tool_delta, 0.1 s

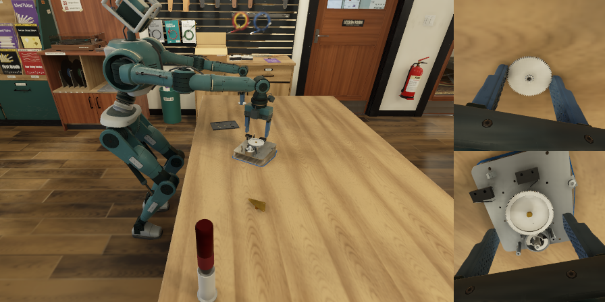R 136 493 1026, -1 100 0, 86 1 -51, 82. L 112 592 1707, 0 100 0, 22 0 98, 55. Base. Camera 605, 1 50 87, 100 -1 0

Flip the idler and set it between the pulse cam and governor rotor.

R500500500500500500500 L500500500500500500489 B500500500
